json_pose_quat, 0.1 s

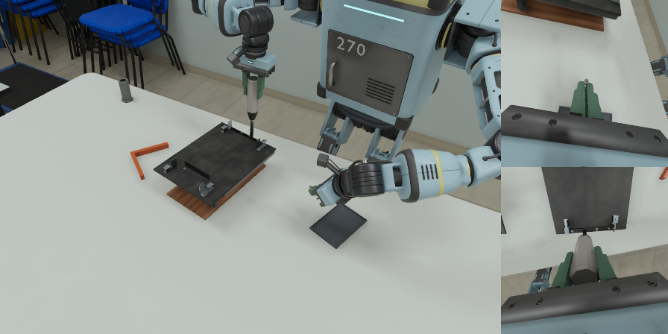R 355 -215 267, 0 0 -100, 18 -98 0, 33. L 441 79 112, -19 -65 -74, -98 16 11, 2. Base. Camera 1107 371 826, -59 -46 -67, -63 77 3
{"right": {"position": [0.355, -0.215, 0.267], "rotation": [0.002, 0.996, 0.092, -0.001], "gripper": 0.033}, "left": {"position": [0.441, 0.079, 0.112], "rotation": [0.306, 0.620, -0.696, 0.192], "gripper": 0.002}, "base": [0.000, 0.000, 0.000]}

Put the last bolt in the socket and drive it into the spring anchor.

{"right": {"position": [0.355, -0.215, 0.262], "rotation": [0.001, 0.996, 0.092, 0.001], "gripper": 0.001}, "left": {"position": [0.457, 0.051, 0.131], "rotation": [0.391, 0.556, -0.677, 0.282], "gripper": 0.000}}
